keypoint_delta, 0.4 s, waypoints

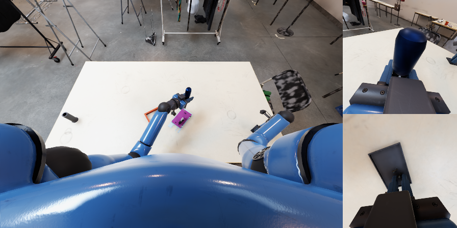R 631 800 268, 0 100 0, -88 0 -48, 14. L 121 639 453, 72 34 61, 65 0 -76, 35. Base. Head 0 63. Camera 821, 0 89 45, 100 0 0

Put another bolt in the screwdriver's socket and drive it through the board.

R499504499496500499504500503 L500499499477500527522500475 B500500500 E501500
